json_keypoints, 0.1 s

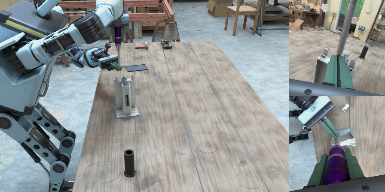R 452 4 383, -1 0 -100, 99 17 -1, 32. L 446 12 222, 57 -82 -6, -82 -57 0, 2. Base. Camera 533 -1383 831, 3 87 -49, 100 -4 -1
{"right": {"points": [452.6, 3.9, 503.4, 426.1, 0.0, 383.6, 477.3, 8.8, 383.2]}, "left": {"points": [377.4, 110.0, 229.0, 436.8, 5.3, 221.9, 455.2, 18.2, 221.9]}, "base": [0.0, 0.0, 0.000]}

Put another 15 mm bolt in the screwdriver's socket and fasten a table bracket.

{"right": {"points": [451.9, 4.4, 499.4, 441.6, 3.6, 379.4, 461.6, 7.1, 379.4]}, "left": {"points": [377.4, 110.2, 230.2, 435.7, 4.8, 222.9, 456.2, 19.1, 222.9]}, "base": [0.0, -0.1, 0.000]}
